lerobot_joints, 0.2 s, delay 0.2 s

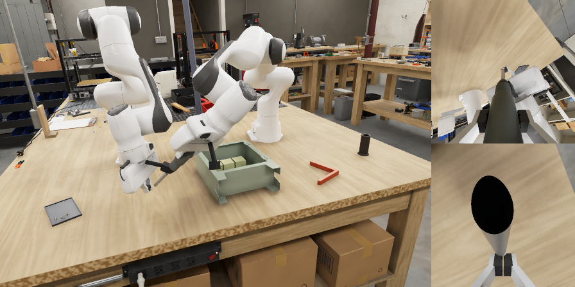R joints -7 13 11 146 25 16 -81, 528 -328 94, 10 17 -98, 87 -50 0, 2. L joints 34 47 4 70 47 65 -135, 600 -198 224, -35 -61 -71, 57 -74 35, 37. Camera 1413 -333 582, -89 26 -37, 30 95 -5
{"right_j1.pos": -7.3, "right_j2.pos": 13.2, "right_j3.pos": 11.5, "right_j4.pos": 146.0, "right_j5.pos": 25.4, "right_j6.pos": 16.2, "right_j7.pos": -80.5, "right_grip.pos": 2, "left_j1.pos": 34.4, "left_j2.pos": 46.9, "left_j3.pos": 4.3, "left_j4.pos": 70.5, "left_j5.pos": 46.9, "left_j6.pos": 64.9, "left_j7.pos": -134.6, "left_grip.pos": 46}

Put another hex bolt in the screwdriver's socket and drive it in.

{"right_j1.pos": -7.3, "right_j2.pos": 13.1, "right_j3.pos": 11.5, "right_j4.pos": 146.0, "right_j5.pos": 25.3, "right_j6.pos": 16.3, "right_j7.pos": -80.5, "right_grip.pos": 0, "left_j1.pos": 33.2, "left_j2.pos": 48.7, "left_j3.pos": 7.2, "left_j4.pos": 69.0, "left_j5.pos": 44.9, "left_j6.pos": 63.8, "left_j7.pos": -152.9, "left_grip.pos": 34}
